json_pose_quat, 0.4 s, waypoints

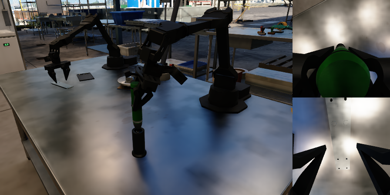R 537 -334 36, 0 -1 -100, 98 22 0, 64. L 587 495 172, 29 -17 -94, -50 -86 0, 30. Camera 915 945 438, -58 -71 -40, -77 64 -3
{"right": {"position": [0.537, -0.334, 0.036], "rotation": [0.004, 0.625, 0.780, 0.000], "gripper": 0.064}, "left": {"position": [0.587, 0.495, 0.172], "rotation": [0.046, 0.951, -0.256, 0.167], "gripper": 0.030}}

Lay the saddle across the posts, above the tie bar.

{"right": {"position": [0.537, -0.334, 0.034], "rotation": [0.004, 0.625, 0.781, 0.000]}, "left": {"gripper": 0.019}}
